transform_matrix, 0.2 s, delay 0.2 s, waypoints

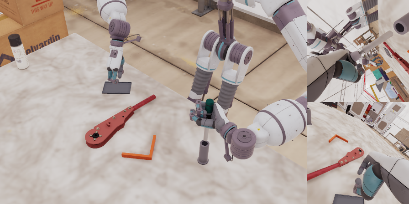R 489 -231 883, 0 0 -100, 91 42 0, 5, tips 24 40 133, 27 76 135, 9 55 93. L 557 275 1049, 45 -89 5, 89 44 -6, 0, tips 47 -77 128, 30 -52 80, 8 -50 80. Base. Camera 1337 900 1970, -52 -54 -66, -70 71 -3
right matrix: -0.417 0.909 -0.002 0.489 0.909 0.417 0.000 -0.231 0.001 -0.002 -1.000 0.883; gripper: 0.005; thumb: 0.024 0.040 0.133; index: 0.027 0.076 0.135; middle: 0.009 0.055 0.093
left matrix: -0.036 0.894 0.446 0.557 -0.071 0.443 -0.894 0.275 -0.997 -0.064 0.047 1.049; gripper: 0.000; thumb: 0.047 -0.077 0.128; index: 0.030 -0.052 0.080; middle: 0.008 -0.050 0.080
base: 0.000 0.000 0.000

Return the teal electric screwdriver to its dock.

right matrix: -0.420 0.908 0.001 0.489 0.908 0.420 0.001 -0.231 0.001 0.001 -1.000 0.883; gripper: 0.004; index: 0.027 0.076 0.136
left matrix: -0.039 0.894 0.446 0.557 -0.066 0.443 -0.894 0.275 -0.997 -0.064 0.041 1.050; thumb: 0.046 -0.080 0.126; index: 0.031 -0.059 0.074; middle: 0.007 -0.051 0.079
